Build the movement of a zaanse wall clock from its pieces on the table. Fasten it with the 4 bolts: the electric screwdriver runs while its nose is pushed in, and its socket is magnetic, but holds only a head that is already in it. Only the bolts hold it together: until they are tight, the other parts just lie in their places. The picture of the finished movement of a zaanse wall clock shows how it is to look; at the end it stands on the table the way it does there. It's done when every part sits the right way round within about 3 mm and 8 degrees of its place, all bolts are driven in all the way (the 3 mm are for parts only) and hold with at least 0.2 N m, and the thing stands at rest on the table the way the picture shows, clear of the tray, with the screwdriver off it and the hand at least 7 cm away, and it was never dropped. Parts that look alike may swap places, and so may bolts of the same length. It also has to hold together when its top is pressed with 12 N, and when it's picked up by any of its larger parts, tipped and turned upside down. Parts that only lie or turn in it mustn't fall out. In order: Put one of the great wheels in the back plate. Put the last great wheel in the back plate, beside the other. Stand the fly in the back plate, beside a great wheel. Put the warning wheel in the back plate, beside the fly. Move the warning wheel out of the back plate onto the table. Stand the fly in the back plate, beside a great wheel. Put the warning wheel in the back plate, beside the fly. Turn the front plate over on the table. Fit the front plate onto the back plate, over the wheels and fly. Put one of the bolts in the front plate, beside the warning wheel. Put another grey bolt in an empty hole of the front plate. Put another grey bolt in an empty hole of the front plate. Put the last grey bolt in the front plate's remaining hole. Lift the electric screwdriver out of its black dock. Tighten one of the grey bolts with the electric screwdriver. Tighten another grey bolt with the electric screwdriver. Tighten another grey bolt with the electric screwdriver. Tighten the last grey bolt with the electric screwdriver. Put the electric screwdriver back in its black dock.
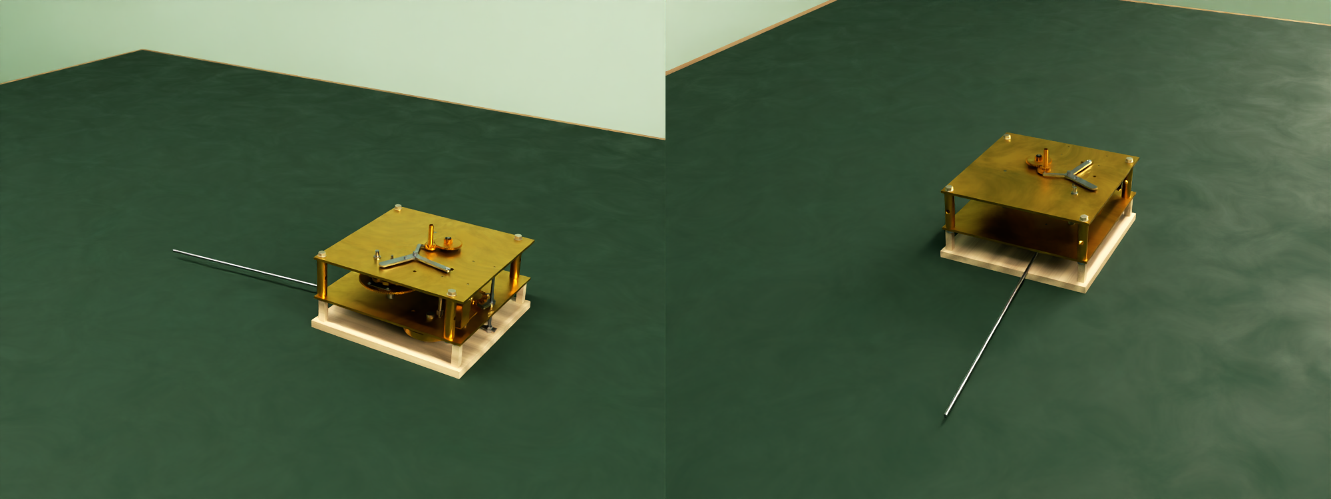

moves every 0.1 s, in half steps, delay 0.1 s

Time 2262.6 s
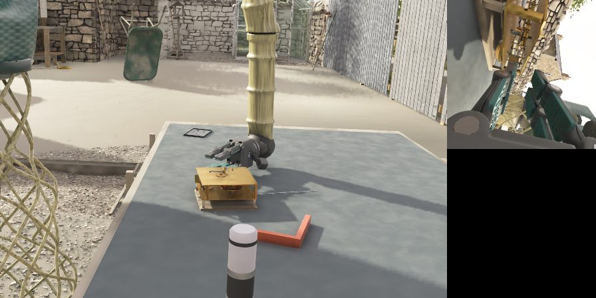C515 R499589557446501416498400499024e516469596

hold
hold
hold
R498498500
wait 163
R498498500500498500500
R496498500500496500500
R494500501502494498500
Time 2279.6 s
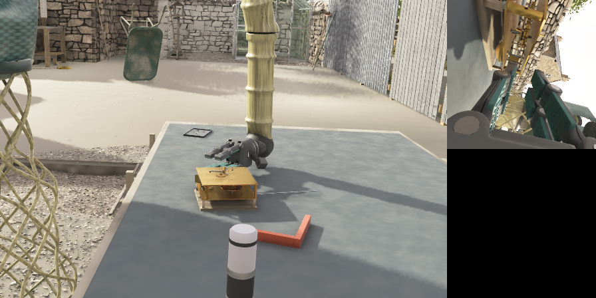C515 R499589557447501415498400500024e516469596

R494500501504492498500
R492500501502488500500
R490500499502486500500
R490500501502486498500
R490498501502486498500
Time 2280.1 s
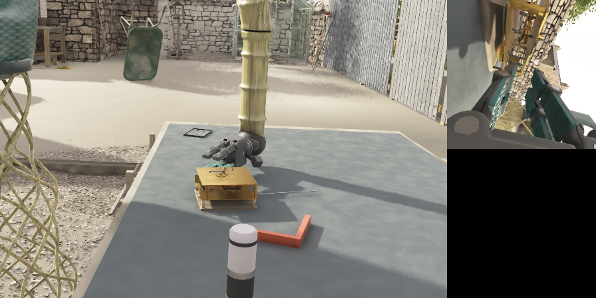C515 R497590557456503410498400497024e514468601

R490498499502486500500
R490498501500486500500
R490498501500486500500
R490500501500486500500
R490500501498488500500e490502519
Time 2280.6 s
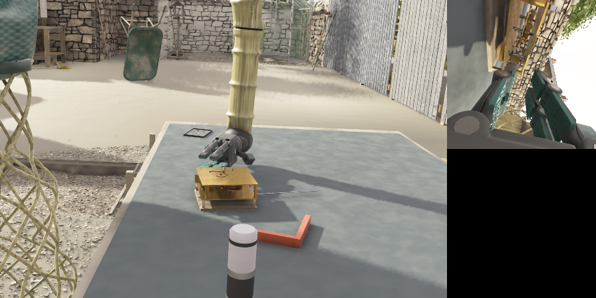C515 R495589557468504405498400496024e510467607

R490498499498488500500
R492498499498486500500
R490498501498486500500
R490500501496488500500
R492500501496490500500
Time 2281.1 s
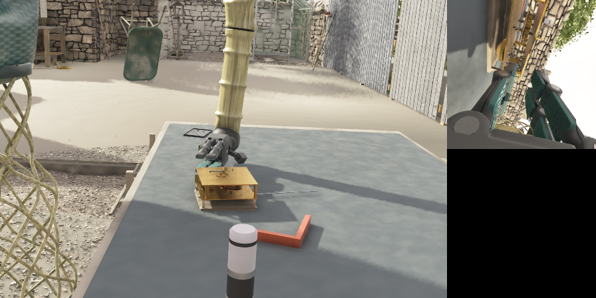C515 R493589557480503402498400498024e507467614

R494500501498492500500
hold
R498498500500498500500
hold
hold
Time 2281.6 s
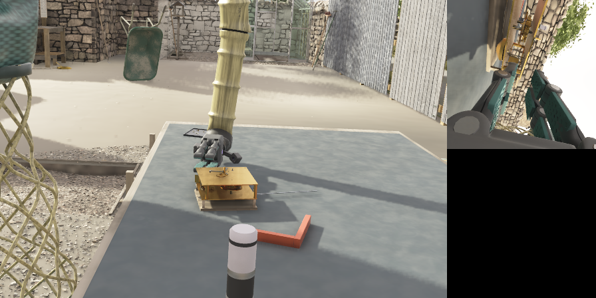C515 R491589557486501401499400499024e504469617

hold
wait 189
R500500500500502500500
hold
R504500500502504500500
R506498499502508500500
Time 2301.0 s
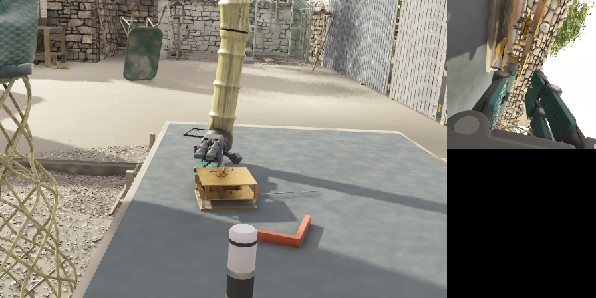C515 R492590557485501401499400499024e504469617

R508498499502512500500
R510500499502512500500
R510500499500512500500
R510498499500514500500
R510498499500514500500
